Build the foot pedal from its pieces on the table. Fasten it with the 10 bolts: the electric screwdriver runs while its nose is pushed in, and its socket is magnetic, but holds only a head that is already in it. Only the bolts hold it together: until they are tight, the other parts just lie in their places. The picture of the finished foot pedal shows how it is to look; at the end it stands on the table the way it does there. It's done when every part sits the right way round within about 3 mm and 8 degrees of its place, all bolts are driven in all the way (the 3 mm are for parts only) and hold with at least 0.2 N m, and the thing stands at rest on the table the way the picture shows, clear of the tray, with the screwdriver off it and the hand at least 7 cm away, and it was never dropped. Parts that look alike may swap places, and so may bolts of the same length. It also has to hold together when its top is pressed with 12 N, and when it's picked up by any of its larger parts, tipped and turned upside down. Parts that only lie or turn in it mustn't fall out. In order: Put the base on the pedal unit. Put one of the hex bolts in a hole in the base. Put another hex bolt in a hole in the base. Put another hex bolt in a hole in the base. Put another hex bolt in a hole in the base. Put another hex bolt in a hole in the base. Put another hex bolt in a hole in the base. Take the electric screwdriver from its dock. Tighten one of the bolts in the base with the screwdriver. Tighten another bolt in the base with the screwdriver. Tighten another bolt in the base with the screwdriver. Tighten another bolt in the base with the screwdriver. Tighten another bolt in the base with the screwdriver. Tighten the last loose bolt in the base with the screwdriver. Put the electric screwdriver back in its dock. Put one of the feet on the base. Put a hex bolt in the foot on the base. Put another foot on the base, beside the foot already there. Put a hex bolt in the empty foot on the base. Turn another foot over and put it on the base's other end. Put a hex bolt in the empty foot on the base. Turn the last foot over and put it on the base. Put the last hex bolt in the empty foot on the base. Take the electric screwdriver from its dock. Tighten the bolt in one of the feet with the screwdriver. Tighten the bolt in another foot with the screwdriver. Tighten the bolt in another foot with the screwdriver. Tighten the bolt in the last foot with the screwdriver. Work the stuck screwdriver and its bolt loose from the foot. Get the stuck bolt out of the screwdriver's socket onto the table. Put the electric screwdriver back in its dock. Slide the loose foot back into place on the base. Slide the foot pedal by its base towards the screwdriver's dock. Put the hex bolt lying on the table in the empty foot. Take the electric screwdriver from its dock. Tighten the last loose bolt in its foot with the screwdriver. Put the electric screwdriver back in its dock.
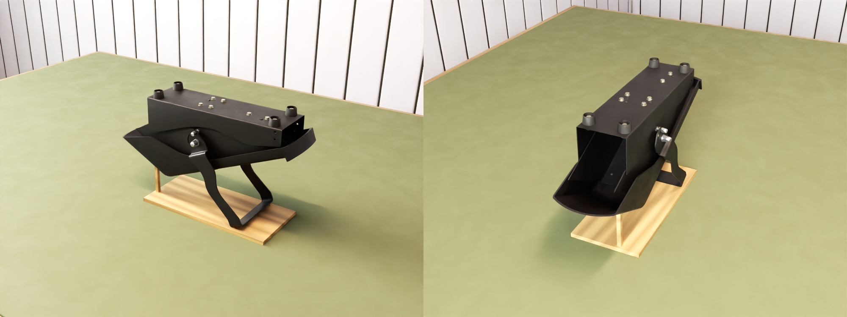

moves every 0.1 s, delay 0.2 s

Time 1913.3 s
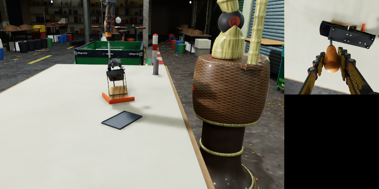C518 R453514580489599494537498407036e560409573

hold
hold
hold
hold
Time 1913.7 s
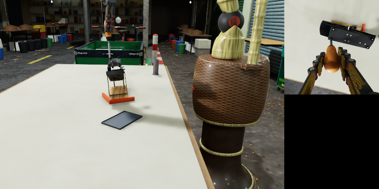C518 R453514580489599494537498407036e560409573

hold
hold
hold
hold
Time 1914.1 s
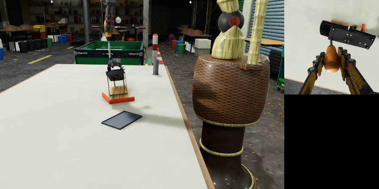C518 R453514580489599494537498407036e560409573

hold
hold
hold
hold
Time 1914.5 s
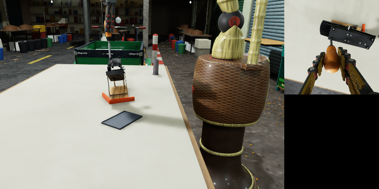C518 R453514580489599494537498407036e560410573

hold
hold
hold
R503501499500500499534
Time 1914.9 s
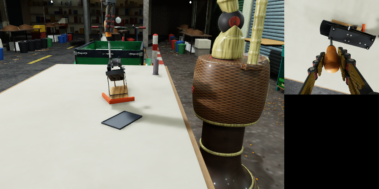C518 R453514580489599494537498407036e560410573

hold
hold
hold
hold
